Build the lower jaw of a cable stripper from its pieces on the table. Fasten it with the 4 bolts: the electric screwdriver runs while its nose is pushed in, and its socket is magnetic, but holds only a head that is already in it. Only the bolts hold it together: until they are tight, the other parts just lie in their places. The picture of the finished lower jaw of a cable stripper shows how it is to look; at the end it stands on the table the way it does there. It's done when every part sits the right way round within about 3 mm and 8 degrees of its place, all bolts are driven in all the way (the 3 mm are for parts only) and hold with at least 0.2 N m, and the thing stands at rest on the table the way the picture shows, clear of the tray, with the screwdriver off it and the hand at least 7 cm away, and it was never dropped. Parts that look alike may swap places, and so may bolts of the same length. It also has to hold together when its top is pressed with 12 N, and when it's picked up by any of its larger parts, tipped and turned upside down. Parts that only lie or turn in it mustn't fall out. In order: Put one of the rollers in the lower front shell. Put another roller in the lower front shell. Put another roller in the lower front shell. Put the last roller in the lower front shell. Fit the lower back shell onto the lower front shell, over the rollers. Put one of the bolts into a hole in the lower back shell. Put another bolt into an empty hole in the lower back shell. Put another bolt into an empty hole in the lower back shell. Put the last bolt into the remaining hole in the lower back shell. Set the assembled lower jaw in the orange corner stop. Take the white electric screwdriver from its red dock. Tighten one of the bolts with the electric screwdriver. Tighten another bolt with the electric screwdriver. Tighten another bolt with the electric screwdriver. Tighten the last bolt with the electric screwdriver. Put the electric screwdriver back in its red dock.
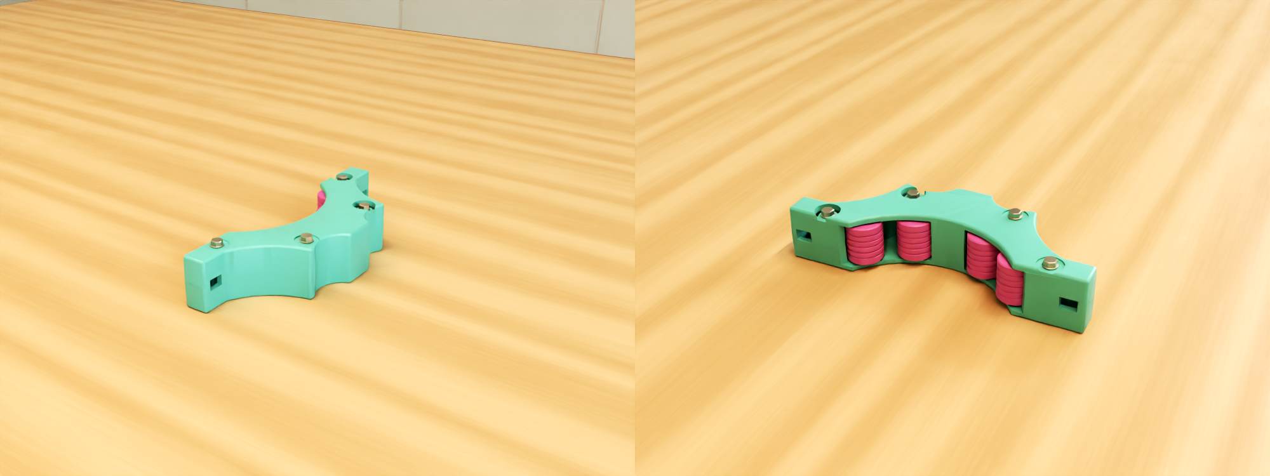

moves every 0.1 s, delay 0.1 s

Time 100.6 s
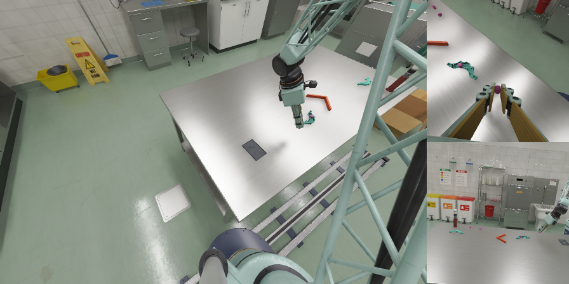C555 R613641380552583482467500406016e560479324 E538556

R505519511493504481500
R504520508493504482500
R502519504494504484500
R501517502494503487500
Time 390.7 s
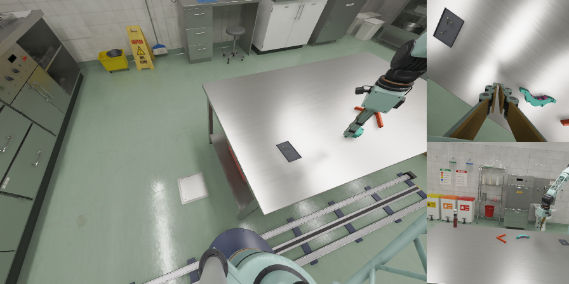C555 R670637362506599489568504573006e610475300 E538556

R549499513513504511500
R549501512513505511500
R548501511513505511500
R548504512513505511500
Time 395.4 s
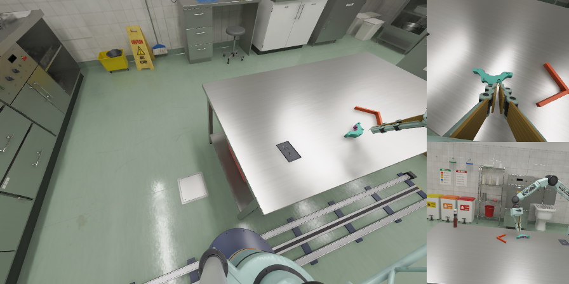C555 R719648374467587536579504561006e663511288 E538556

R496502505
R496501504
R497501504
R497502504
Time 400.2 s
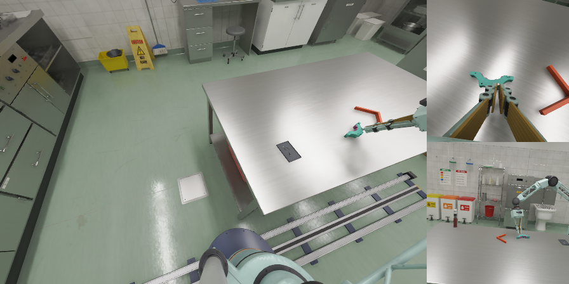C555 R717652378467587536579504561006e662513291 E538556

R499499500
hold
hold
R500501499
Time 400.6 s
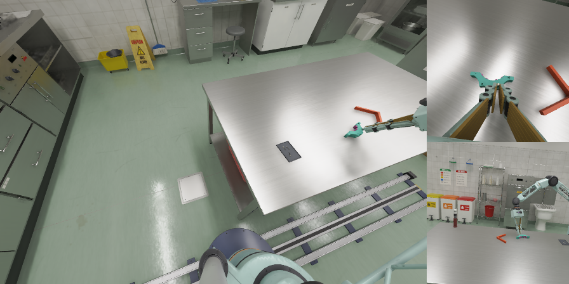C555 R716652378468587536579504561006e662513291 E538556

R500502499
hold
R500502500
hold
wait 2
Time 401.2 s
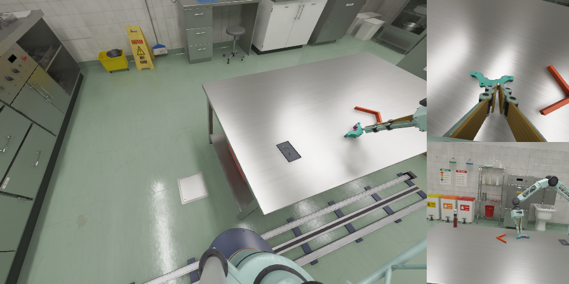C555 R716652378467587536579504561006e662513291 E538556

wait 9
R500500500
R501499500
hold
hold
R500502500
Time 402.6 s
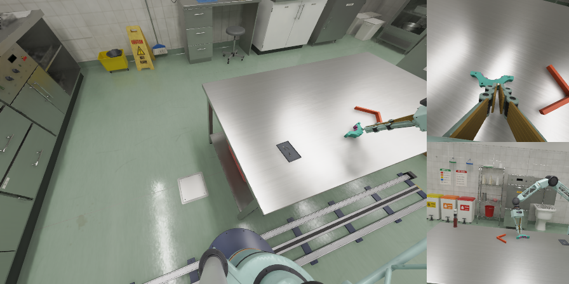C555 R717652378467587536579504561006e662513291 E538556

R500503500
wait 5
R500501500
R500499500
hold
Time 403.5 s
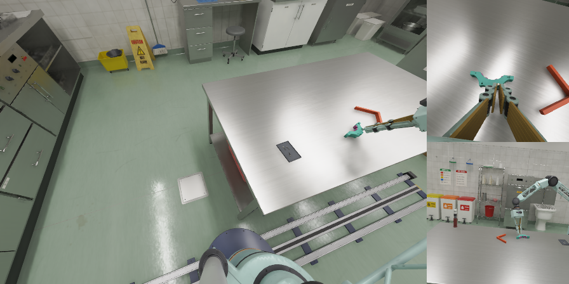C555 R717652378467587536579504561006e663513291 E538556

R499499501
R499501501
R499502500
R500502500
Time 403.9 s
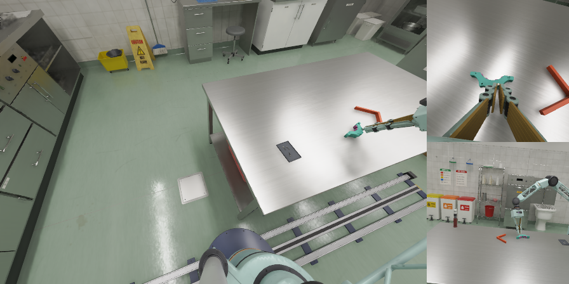C555 R716652378467587536579504561006e662513291 E538556

hold
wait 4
R500500500
R500499500
R501499500
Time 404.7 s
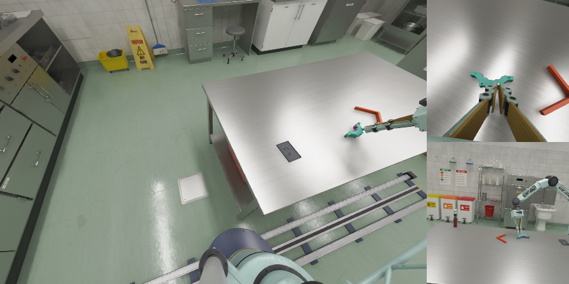C555 R716652378467587536579504561006e662513291 E538556

hold
R501501500
R501502500
R500502500
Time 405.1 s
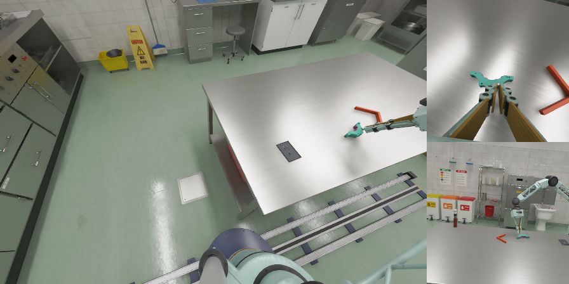C555 R717652378467587536579504561006e662513291 E538556

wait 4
R500501500
R500500500
R500499499
hold
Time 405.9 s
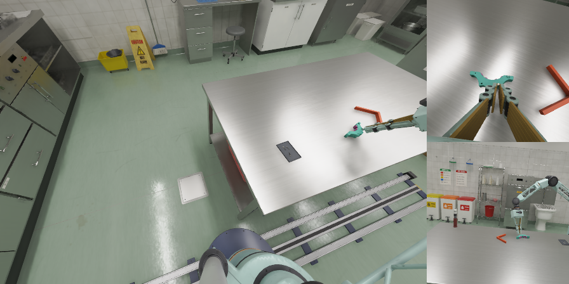C555 R717652378467587536579504561006e663513291 E538556

R500500499
R499502499
R499502500
R500502500
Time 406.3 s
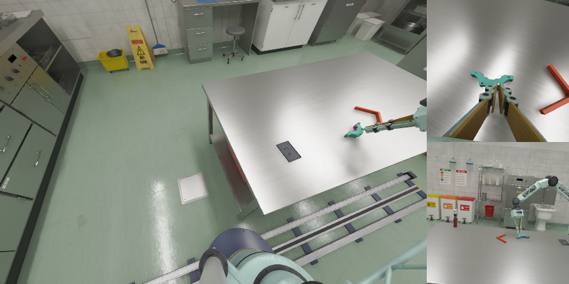C555 R717652378468587536579504561006e662513291 E538556

hold
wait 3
R500501500
R500499500
R500499501
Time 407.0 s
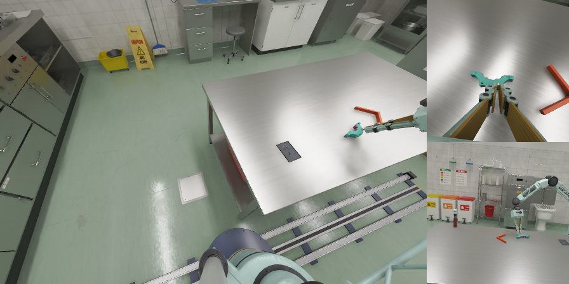C555 R717652378467587536579504561006e663513291 E538556

R500499502
R500501502
R500502501
R500502500
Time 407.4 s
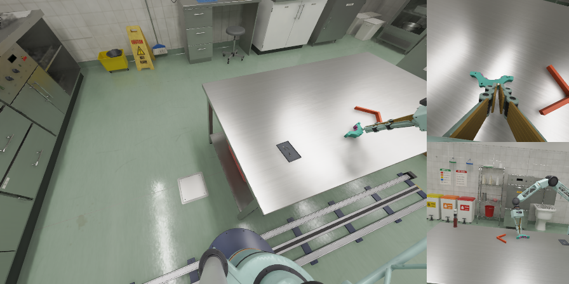C555 R717652378467587536579504561006e662513291 E538556

hold
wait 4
R500500500
R500499500
R501499499
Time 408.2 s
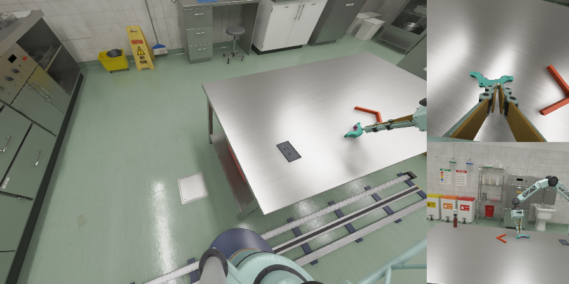C555 R717652378467587536579504561006e662513291 E538556

hold
R501502499
R500503500
hold
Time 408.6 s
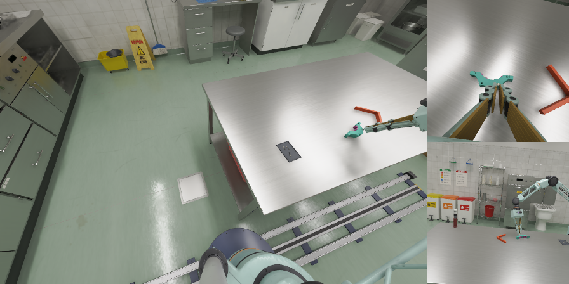C555 R717652378467587536579504561006e663513291 E538556

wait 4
R500501500
R500500500
R499499500
R498499501
R498500501
R499502500
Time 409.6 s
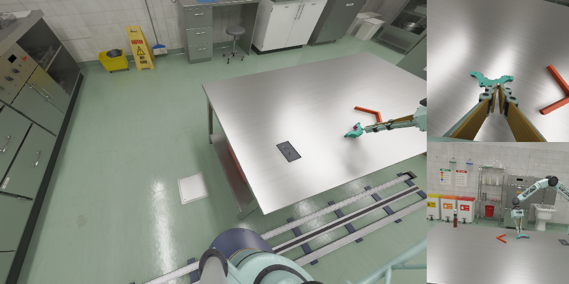C555 R717652378467587536579504561006e662513291 E538556

R499503500
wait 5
R500501500
R499499500
hold
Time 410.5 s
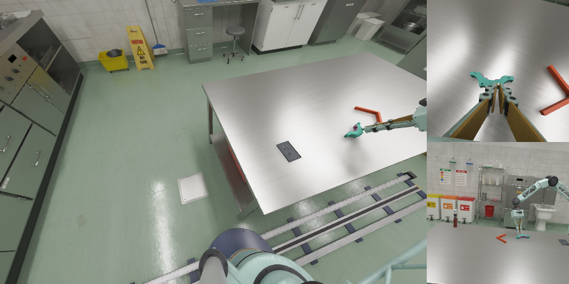C555 R716652378467587536579504561006e662513291 E538556

R500500499
R501502499
R500502499
R500502500
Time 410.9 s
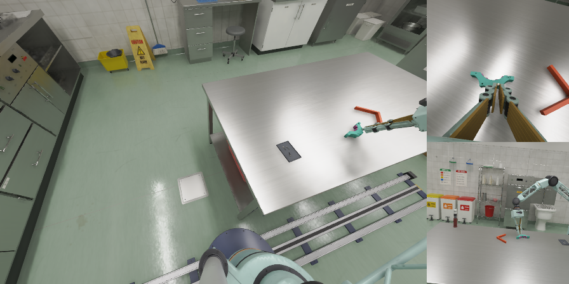C555 R716652378467587536579504561006e662513291 E538556

hold
hold
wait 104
R500499500
R500497500
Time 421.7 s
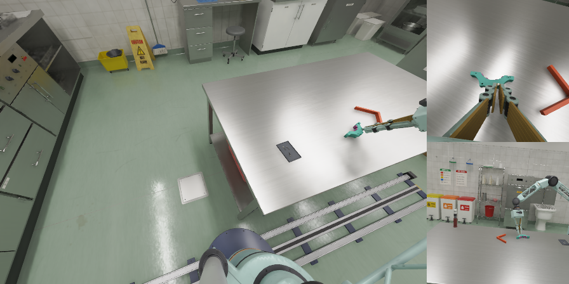C555 R716652378467587536579504561006e662513291 E538556

hold
hold
R500500500
hold
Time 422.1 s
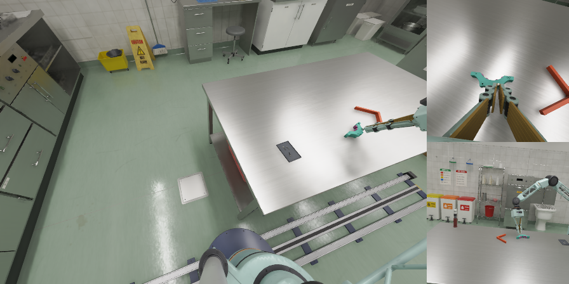C555 R716651378467587536579504561006e662512291 E538556

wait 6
R501500500
R502501501
hold
hold
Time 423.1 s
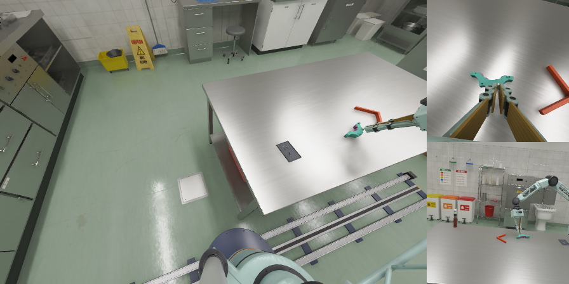C555 R717651378467587536579504561006e662513291 E538556

R500500500
hold
R500501500
hold
R500501500
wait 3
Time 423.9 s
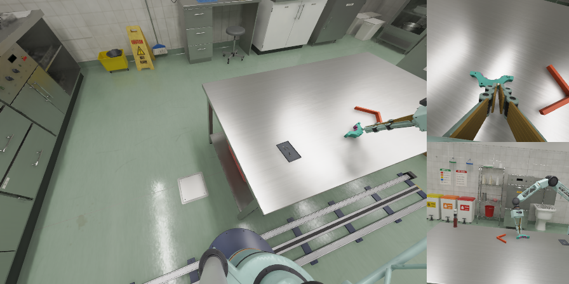C555 R717652378467587536579504561006e662513291 E538556

R500501500
hold
hold
R500501500
hold
hold
R500502500
hold
R500500500
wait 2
